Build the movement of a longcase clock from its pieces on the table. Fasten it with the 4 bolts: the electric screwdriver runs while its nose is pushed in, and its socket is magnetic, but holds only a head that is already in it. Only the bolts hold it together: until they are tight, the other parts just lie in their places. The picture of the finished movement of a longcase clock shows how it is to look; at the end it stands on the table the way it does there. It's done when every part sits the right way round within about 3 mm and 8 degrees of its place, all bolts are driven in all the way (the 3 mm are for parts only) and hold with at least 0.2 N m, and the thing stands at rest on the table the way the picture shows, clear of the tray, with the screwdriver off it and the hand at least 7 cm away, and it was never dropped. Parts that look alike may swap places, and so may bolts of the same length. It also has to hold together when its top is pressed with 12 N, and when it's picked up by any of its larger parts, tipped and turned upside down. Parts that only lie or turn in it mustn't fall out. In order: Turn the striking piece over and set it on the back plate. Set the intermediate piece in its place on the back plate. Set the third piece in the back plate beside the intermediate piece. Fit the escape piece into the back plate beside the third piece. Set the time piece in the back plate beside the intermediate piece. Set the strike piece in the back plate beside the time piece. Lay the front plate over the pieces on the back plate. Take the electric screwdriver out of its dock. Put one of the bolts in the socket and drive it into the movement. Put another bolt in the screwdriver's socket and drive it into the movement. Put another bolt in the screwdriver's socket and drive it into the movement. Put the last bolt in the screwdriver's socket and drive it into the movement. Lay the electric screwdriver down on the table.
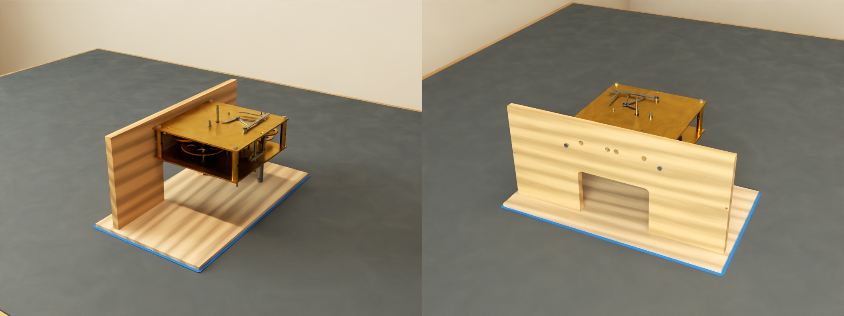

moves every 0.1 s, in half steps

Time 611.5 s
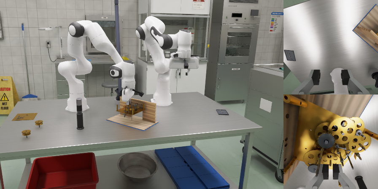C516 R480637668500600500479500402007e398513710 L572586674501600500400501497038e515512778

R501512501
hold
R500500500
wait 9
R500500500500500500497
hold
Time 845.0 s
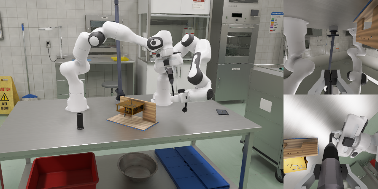C516 R552586691516597481584476452032e424526713 L559628684431527567430499429002e601540740

L500500500500500500508
hold
hold
hold
hold
L504500496
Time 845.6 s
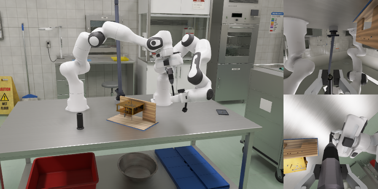C516 R552586691517597481584476452032e424526713 L559628684431527567430499429009e601540740

L512498489
L525496477
L537494463
L537494463
L529496470
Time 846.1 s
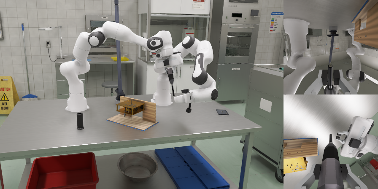C516 R552586691517597481584476452032e424526713 L566626677431527567430499429009e602544737

L519498482
hold
hold
hold
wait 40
L501502501500502500503
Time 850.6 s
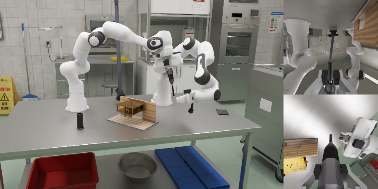C516 R552586691517597481584476452032e424526713 L568626675431527567430499429009e602546736

R486498497 L511508509493504501503e508502509
R469498490501500501500 L522516518481508504503
R443496482503500503500 L543528531467512506496
R422498478505500506500 L555536541456518508500
R407496474505500506500 L569544550447522508500
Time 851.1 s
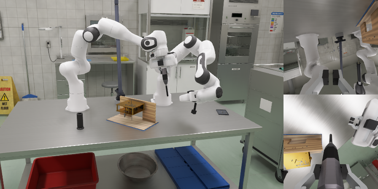C516 R542586688516597483585478452032e416520714 L576632681436538567424482438007e605544742

R399496474507500507500 L572546553442526508500e515466568
R395494472507500507500 L576546555442528508500
R395494472507500507500 L579544552443530507500
R396496471507500507500 L579542549445534505500
R396496471505500509500 L582542549446534504500e508478570
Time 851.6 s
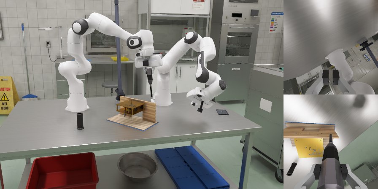C516 R513585680510599489586486451032e398510723 L598644695450567554415450483007e608536759

R396496471505500509500 L582540547448536502500
R395494472504500507500 L585538547449538501500
R393494471505500506500 L585534544452542498500e503488565
R393494471507500507500 L588532544455546496500
R393496471507502507500 L586530540458548493500
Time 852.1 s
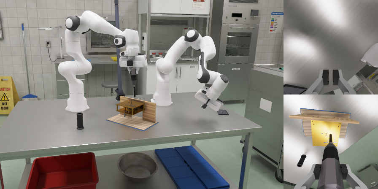C516 R486585673505600494587493451032e385506736 L620654707467587537420453537007e610533776

R396496471507502507500 L588526538459548492500e502500561
R399494471505500509500 L591524538461548490500
R405494474505500509500 L592524540462550489500
R424506480 L593522539465552486500
R450520487503500503500 L593518539468552483500e504518560
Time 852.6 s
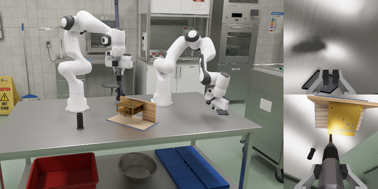C516 R463585667500600498587499451032e376506746 L643660717487598516446480581007e611535791

R475528493 L589514534471548483500
R492526497 L581512531474544484500
R499516501 L560508523481532488500
L539506515488520493500
L520504506493510496500
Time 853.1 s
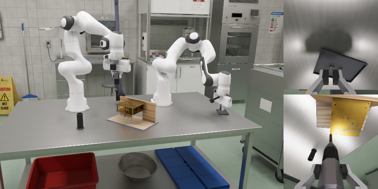C516 R461590666499600499587500450032e376506745 L658662722499600500472500596007e612539802

hold
hold
L500500500
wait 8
R501500499
R501504499
